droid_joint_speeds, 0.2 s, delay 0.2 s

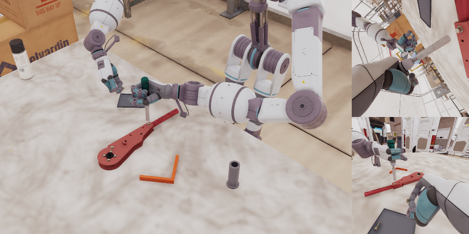R joints 33 72 -50 102 -62 40 144, 504 -315 853, -24 42 -88, 76 64 9, 0, tips 24 51 132, 28 68 135, 9 56 79. L joints 59 36 -91 113 -66 -33 25, 605 -120 977, 97 -23 5, 24 97 -5, 0, tips 47 -77 128, 30 -52 80, 8 -50 80. Torso joints 546. Base. Camera 1337 900 1970, -52 -54 -66, -70 71 -3

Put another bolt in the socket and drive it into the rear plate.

[-0.04, -0.01, 0.00, 0.00, 0.26, -0.21, 0.45, 1.00, 0.000, 0.000, 0.000, 0.000, 0.000, 0.000, 0.000, 0.000, 0.000, 0.00, 0.00, 0.00, 0.00, 0.00, 0.00, 0.00, 1.00, 0.000, 0.000, 0.000, 0.000, 0.000, 0.000, 0.000, 0.000, 0.000, 0.000, 0.000, 0.000, 0.00]
